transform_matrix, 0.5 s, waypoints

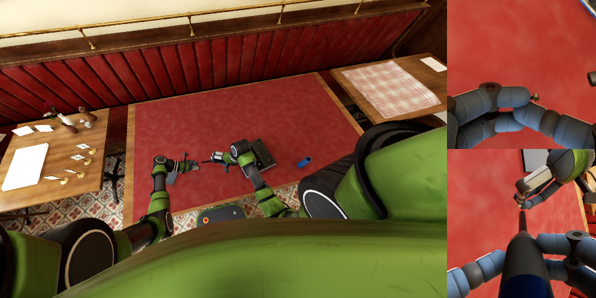R 418 -41 939, 33 70 -63, 35 53 77, 20, tips 0 -18 128, 12 19 130, -12 18 130. L 464 75 827, 27 -59 -76, -64 -70 31, 0, tips 0 2 127, 12 -2 129, -12 -3 130. Base. Camera 94 -14 1737, 43 -10 -90, -23 -97 0
right matrix: -0.878 0.350 0.327 0.418 0.473 0.534 0.700 -0.041 0.071 0.770 -0.635 0.939; gripper: 0.020; thumb: 0.000 -0.018 0.128; index: 0.012 0.019 0.130; middle: -0.012 0.018 0.130
left matrix: 0.719 -0.641 0.269 0.464 -0.406 -0.701 -0.586 0.075 0.564 0.312 -0.765 0.827; gripper: 0.000; thumb: 0.000 0.002 0.127; index: 0.012 -0.002 0.129; middle: -0.012 -0.003 0.130
base: 0.000 0.000 0.000

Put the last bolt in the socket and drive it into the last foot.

right matrix: -0.740 0.587 0.328 0.425 0.609 0.378 0.698 -0.021 0.286 0.716 -0.637 0.922; gripper: 0.005; thumb: 0.000 -0.001 0.117; index: 0.012 0.005 0.123; middle: -0.012 0.003 0.122
left matrix: 0.719 -0.641 0.269 0.468 -0.406 -0.701 -0.586 0.080 0.564 0.312 -0.765 0.826; thumb: 0.000 -0.002 0.124; index: 0.012 0.001 0.127; middle: -0.012 0.001 0.127
